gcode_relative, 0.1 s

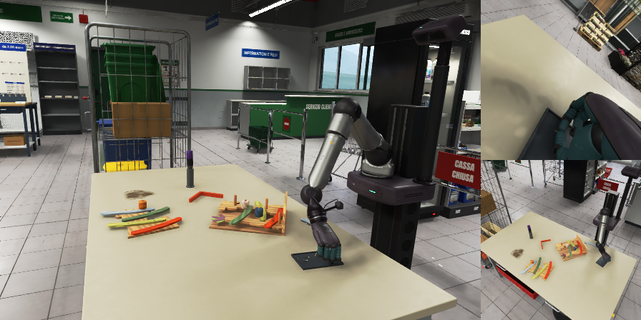R 518 290 -1, 1 4 -100, 8 100 4, 0, tips 18 40 106, 19 54 107, 6 43 71, -10 40 63, -21 39 57. Base. Camera 1203 1105 573, -38 -90 -22, -92 39 3

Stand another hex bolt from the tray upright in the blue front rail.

G91 G1 X0.0 Y-0.1 Z1.3
M100 (thumb) 0.0 -0.5 -1.0
M100 (index) 0.1 1.2 -0.8
